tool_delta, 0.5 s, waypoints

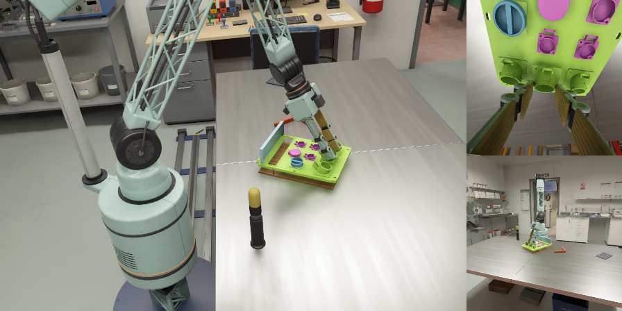R 282 855 1230, 45 87 -22, 45 0 89, 45. Base. Camera 1708, -5 57 82, 100 9 0

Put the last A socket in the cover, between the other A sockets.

R504500507500500500491
